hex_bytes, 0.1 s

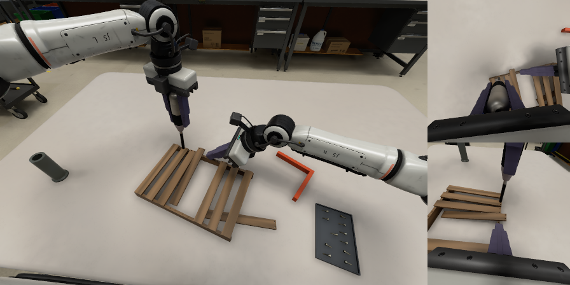R -9 469 365, -62 73 29, 41 -1 91, 0. L -105 351 412, 1 100 4, 87 1 -50, 36. Base. Head 6 48. Camera 510, 0 74 67, 100 0 0

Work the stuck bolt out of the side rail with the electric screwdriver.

800800800800800800FFF800800800800800800FF0800800800800800
